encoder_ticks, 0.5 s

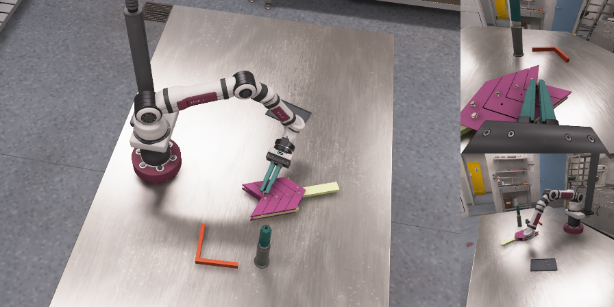R joints -19 73 74 -86 109 -63, 389 -63 46, -24 -91 -35, -97 26 1, 6. Camera 445 -1022 1514, -11 59 -80, 98 19 1
1829,2880,2884,1070,3293,1332,6

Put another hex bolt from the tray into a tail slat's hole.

1828,2883,2882,1070,3293,1333,21
